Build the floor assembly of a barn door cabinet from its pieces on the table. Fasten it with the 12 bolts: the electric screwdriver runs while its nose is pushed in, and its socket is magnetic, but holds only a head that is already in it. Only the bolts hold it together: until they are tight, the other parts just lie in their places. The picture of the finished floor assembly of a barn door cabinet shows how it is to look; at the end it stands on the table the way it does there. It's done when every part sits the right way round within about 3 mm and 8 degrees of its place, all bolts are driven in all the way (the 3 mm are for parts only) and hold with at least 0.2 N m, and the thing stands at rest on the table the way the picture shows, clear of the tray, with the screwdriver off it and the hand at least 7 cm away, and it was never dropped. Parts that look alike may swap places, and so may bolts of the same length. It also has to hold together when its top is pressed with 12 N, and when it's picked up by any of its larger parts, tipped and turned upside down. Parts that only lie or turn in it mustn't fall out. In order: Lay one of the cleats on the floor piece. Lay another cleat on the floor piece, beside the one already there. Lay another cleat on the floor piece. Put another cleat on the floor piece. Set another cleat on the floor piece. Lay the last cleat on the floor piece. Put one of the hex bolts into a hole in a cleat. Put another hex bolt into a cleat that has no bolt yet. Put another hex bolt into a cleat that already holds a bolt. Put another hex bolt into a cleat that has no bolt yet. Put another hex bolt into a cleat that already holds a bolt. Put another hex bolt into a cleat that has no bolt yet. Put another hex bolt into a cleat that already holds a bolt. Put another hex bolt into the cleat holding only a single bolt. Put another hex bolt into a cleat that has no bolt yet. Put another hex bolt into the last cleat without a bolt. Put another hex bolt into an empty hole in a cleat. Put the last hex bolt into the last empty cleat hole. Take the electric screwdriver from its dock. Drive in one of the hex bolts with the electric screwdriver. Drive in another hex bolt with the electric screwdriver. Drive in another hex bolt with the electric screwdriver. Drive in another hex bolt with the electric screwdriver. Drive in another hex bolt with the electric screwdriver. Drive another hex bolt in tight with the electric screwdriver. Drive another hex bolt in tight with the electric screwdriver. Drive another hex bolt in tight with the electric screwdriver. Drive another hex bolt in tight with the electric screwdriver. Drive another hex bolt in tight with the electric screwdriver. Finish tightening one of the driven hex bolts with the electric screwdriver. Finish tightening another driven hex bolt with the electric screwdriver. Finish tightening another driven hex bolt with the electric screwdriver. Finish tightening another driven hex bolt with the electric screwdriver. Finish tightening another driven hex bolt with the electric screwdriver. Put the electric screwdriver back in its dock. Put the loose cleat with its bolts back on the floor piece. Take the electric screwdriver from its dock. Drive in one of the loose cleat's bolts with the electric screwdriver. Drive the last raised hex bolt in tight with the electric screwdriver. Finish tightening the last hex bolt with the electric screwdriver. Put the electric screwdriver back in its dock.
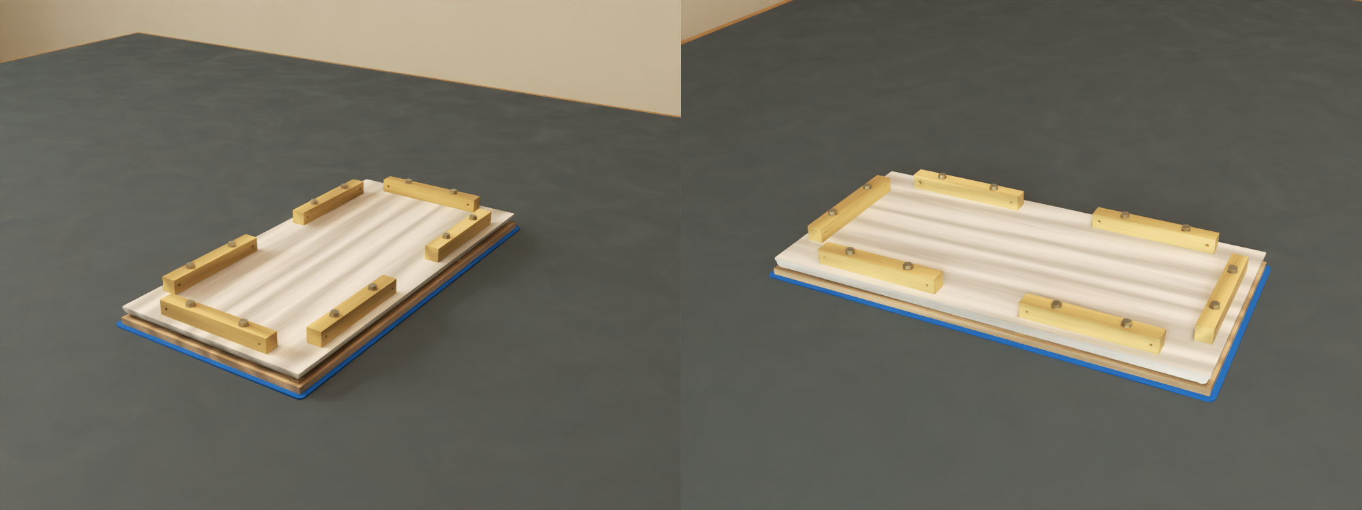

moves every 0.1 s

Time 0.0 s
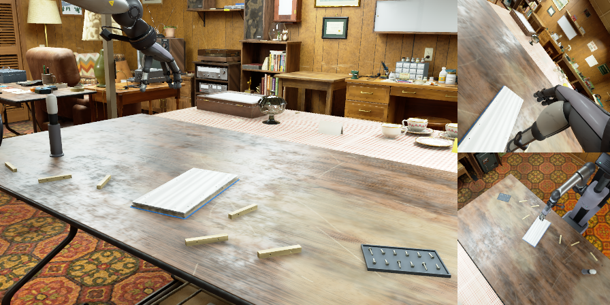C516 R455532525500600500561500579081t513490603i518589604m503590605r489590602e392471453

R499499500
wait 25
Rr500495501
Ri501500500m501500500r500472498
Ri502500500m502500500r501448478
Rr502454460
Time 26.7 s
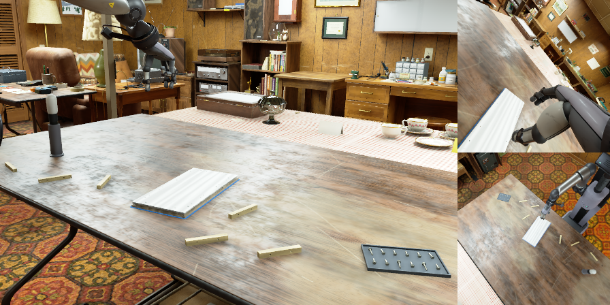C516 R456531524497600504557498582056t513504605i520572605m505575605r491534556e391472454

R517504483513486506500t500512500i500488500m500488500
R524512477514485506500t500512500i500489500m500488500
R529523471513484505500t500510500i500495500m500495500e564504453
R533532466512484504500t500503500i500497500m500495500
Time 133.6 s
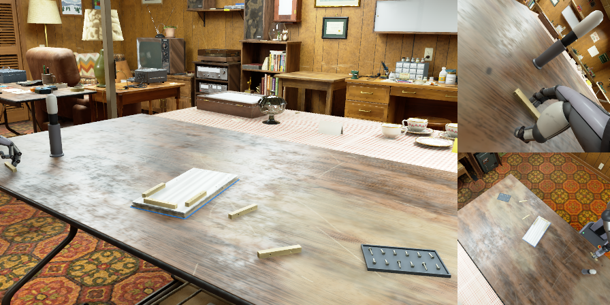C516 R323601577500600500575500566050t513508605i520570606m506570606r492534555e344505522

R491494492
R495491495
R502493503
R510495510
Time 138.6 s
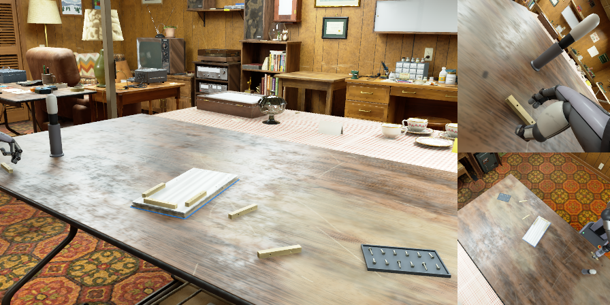C516 R324599578500600500575500566041t513512605i520563606m506567606r492534555e345504521

R498508506t500504500i500497500m500494500
R497509506t500504500
R497508505t500501500m500499500
R497505504t500504499i500497499m499497499
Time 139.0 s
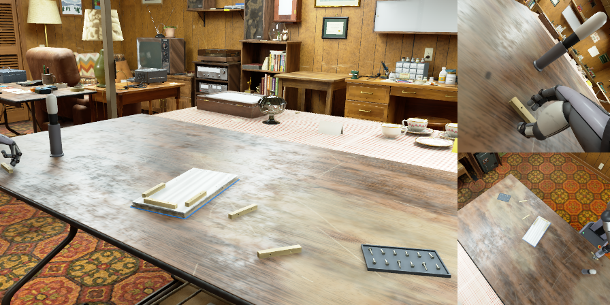C516 R324601580500600500575500566033t513516605i520561606m506561606r492534555e344506523

R498503502t500502500i500500499m500499500
Ri500501500
Rm500501500
Rt500501500i500499500m500498500
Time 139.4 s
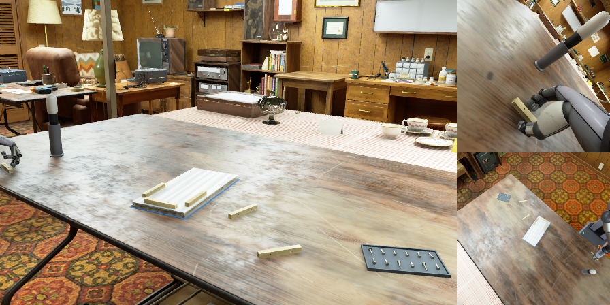C516 R323602580500600500575500566030t513518605i520561605m505560605r492534555e344507523

Rt500505500i500495500m500495500
Ri500495500m500495500
Rt500505500i500495500m500494500
Rt500505500i500495500m500494500
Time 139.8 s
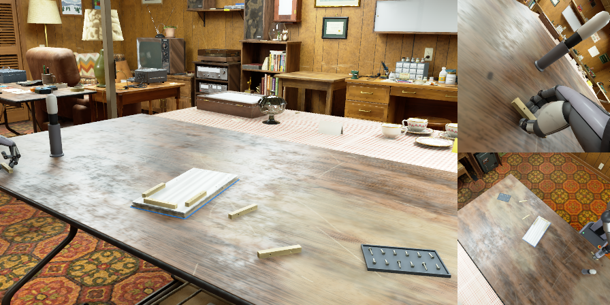C516 R323602580500600500575500566019t513523605i520555605m505554606r492534555e344507523

Ri500495500m500495500
Rt500504500i500495500m500494500
Rt500505500i500495500m500494500
Rt500505500i500495500m500494500
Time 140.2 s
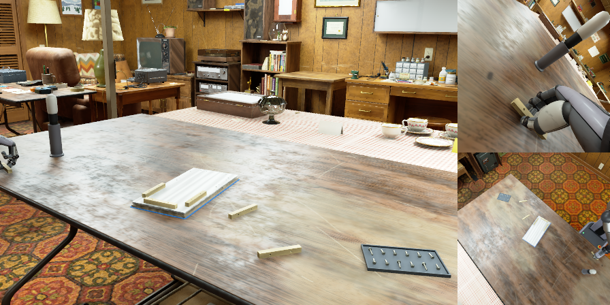C516 R323602580500600500575500566009t513527605i520549606m506548606r492534555e344507523

Rt499500500i500494500m500499499
Rt500503499i500499499m500497498
Rt500508497i499498498m499495497r500500499
Rt501514496i499497498m499494498r500500497
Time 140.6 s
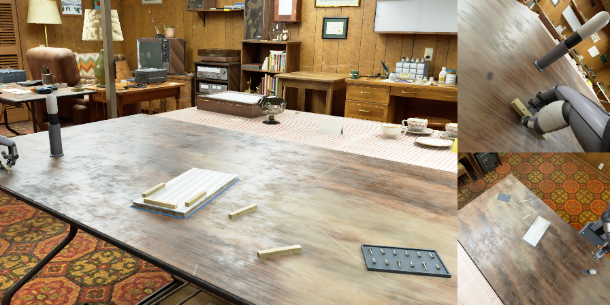C516 R323602580500600500575500566008t513527605i520548605m505547605r492534555e344507523

Rt501514495i499495498m499493497
Rt501513496
Rr500500498
Rr500500498
Rr500500498
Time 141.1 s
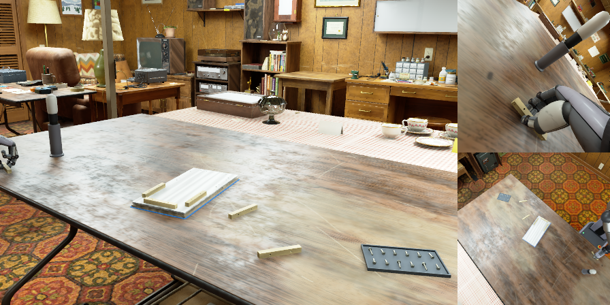C516 R323602580500600500575500566007t513528604i520548605m505547606r492534551e344507523

Rr500500498
Rr500500498
Rr500501498
Rr500501498
R499497500i498494498
R499492500r500501499
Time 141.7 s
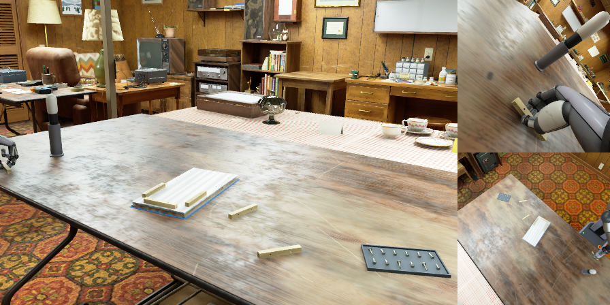C516 R323602580500600500575500566007t513528604i520548605m505547606r492535548e344507523

R499484500
R500473500i499494498
R500466500
R500466500
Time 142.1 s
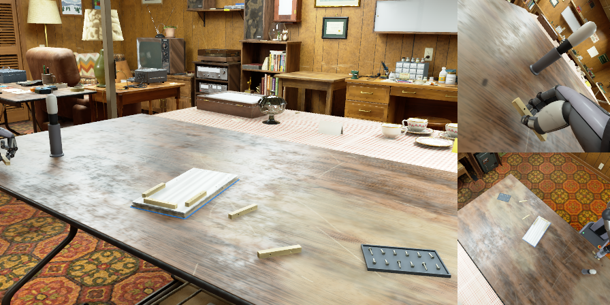C516 R323594580500600500575500566007t513528604i520548605m505547606r492536547e344503521

R499473499
R499484499
Rt500512496
R500497500
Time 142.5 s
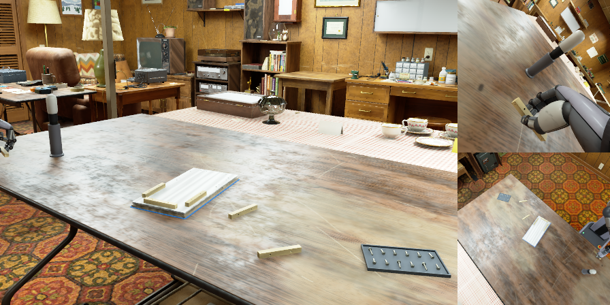C516 R323589580500600500575500566007t513528604i520548605m505547606r492536547e344499517

hold
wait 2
B500499500
B502494500
B506485500
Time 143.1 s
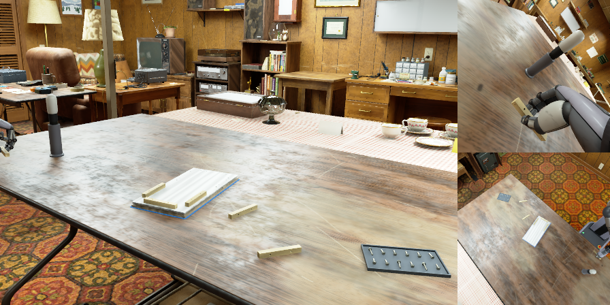C516 R324589580500600500575500566007t513528604i520548605m505547606r492536547e345499517

B510475500
B513466500
B515459500
B518452500
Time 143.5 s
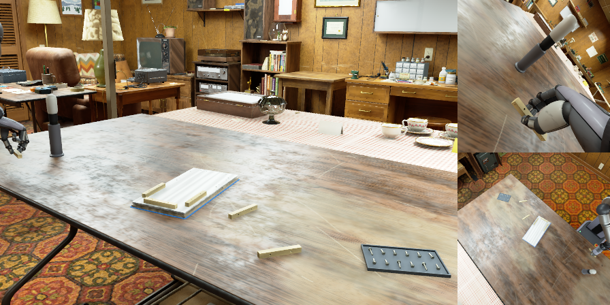C516 R337589576500600500575500566007t513528604i520548605m505547606r492536547e358499513

B520445500
B522440500
B523436500
B525433500
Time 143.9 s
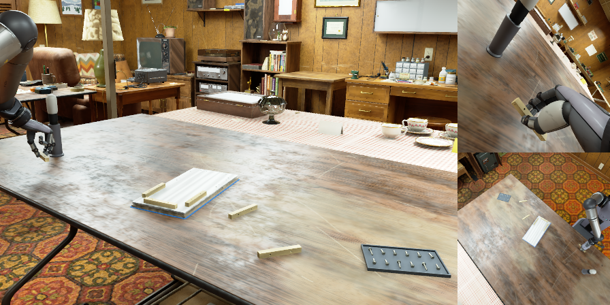C516 R362589568500600500575500566007t513528604i520548605m505547606r492536547e383499505

B525432500
B525432500
B525433500
B524435500
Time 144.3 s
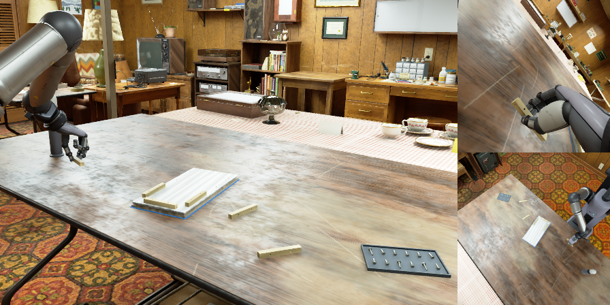C516 R390589559500600500575500566007t513528604i520548605m505547606r492536547e411499496

B523438500
B521443500
B519449500
B516457500
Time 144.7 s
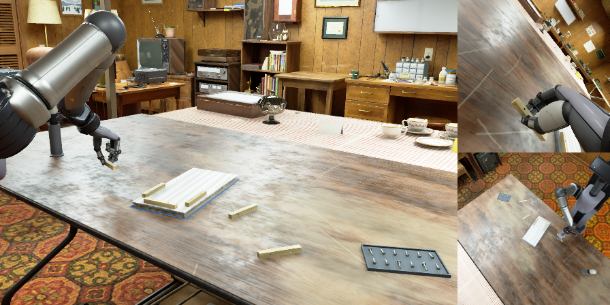C516 R415589551500600500575500566007t513528604i520548605m505547606r492536547e435499488

B513464500
B510473500
B507482500
B504491500
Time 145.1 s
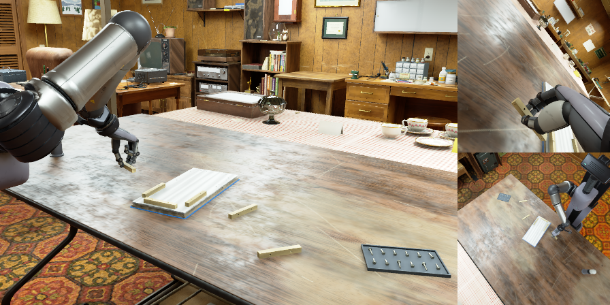C516 R427589547500600500575500566007t513528604i520548605m505547606r492536547e448499484

hold
hold
Rt500512496
hold
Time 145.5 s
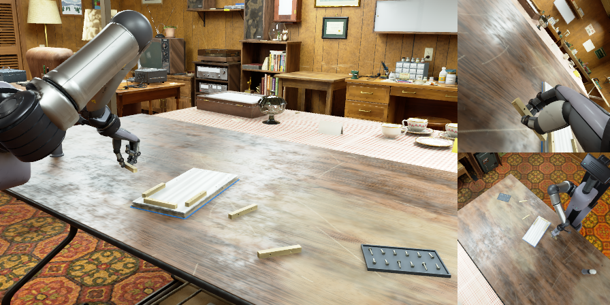C516 R427589547500600500575500566007t513528604i520548605m505547606r492536547e448499484

hold
hold
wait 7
Rm500494497
hold
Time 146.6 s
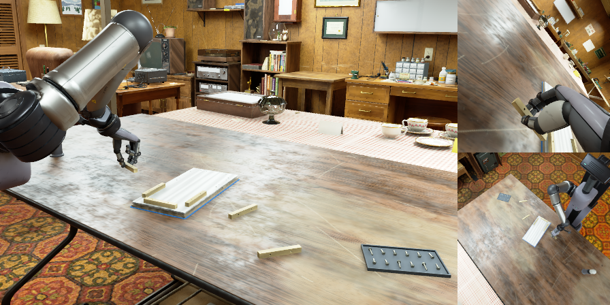C516 R427589547500600500575500566007t513528604i520548605m505547606r492536547e448499484

R500499500500503500500
R502499500500506500500
R505498502500512500500
R509498504500516500500
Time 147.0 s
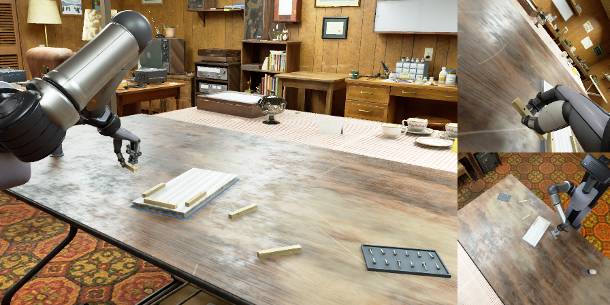C516 R428589547500600500578500562007t513528604i520548605m506547606r492536547e448499484

R516498506500521500500
R522499508500523500500
R529500509500525500500
R533501511500525500500
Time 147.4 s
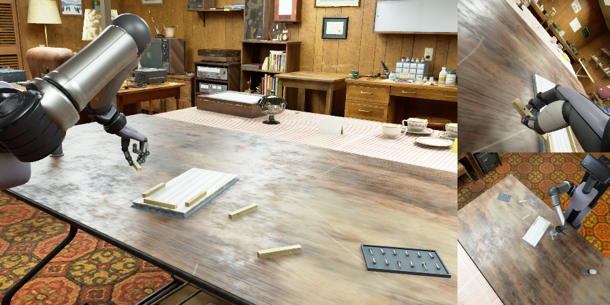C516 R434588549500600500591500542007t512528604i520548605m506547606r492536547e447501486

R537501512500525499500
R539501514500525499500
R540502514500525499500
R540502514500525500500
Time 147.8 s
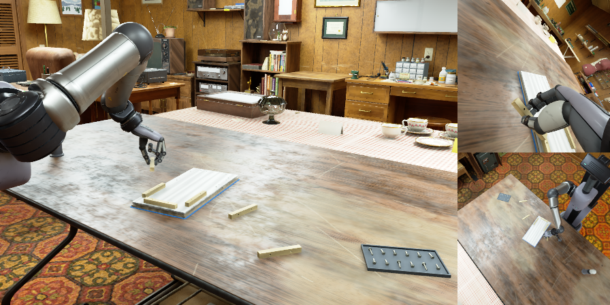C516 R446589553500600500599500516007t512528604i520548605m506547606r492536547e448506489

R539504514500525500500
R537505513500525500500
R534507512500524500500
R531509511500524499500
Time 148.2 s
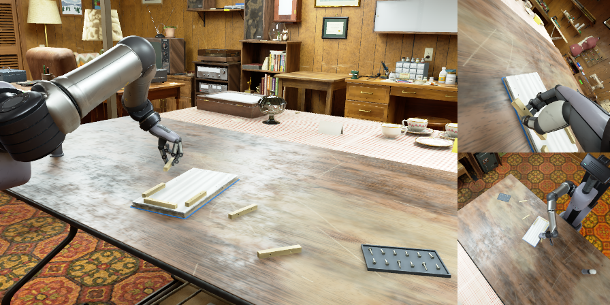C516 R458591558500600499599500489007t512528604i520548605m506547606r492536547e448513493

R525510508500524499500
R518511505500523499500
R511509503500519500500
R506507502501514500500
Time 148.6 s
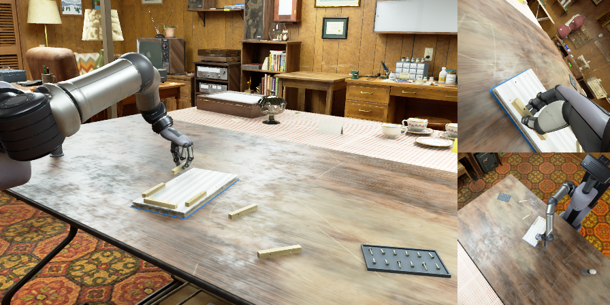C516 R465594560500600499594500465007t512528604i520548605m506547606r492536547e446522498

hold
R501501500
hold
hold
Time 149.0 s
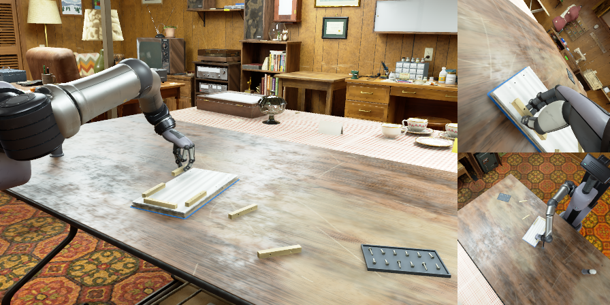C516 R466595560500600500591500459007t513528604i520548605m506547606r492536547e445524499

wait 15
Rt501512496
hold
hold
hold
hold
hold
hold
hold
hold
hold
R501500500
R504501500500498500500
R505504500
R504506500
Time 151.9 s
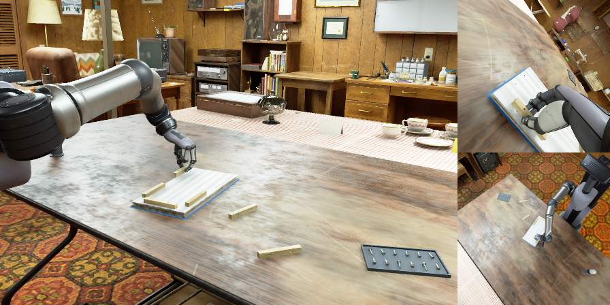C516 R468596560500600500592500460007t513528604i520548605m506547606r492536547e445524498

R502507500
R500507500
R499505500
R499504499
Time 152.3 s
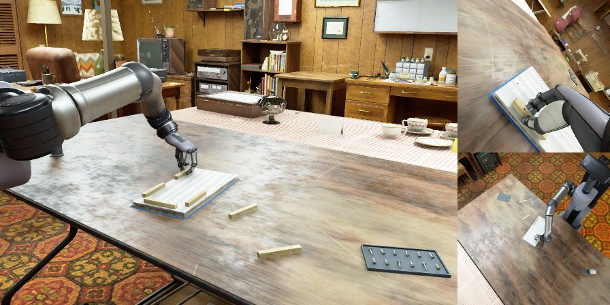C516 R468598560500600500592500460007t513528604i520548605m506547606r492536547e445526499

hold
hold
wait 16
R500500500
Rt501508498i500496499m499495499
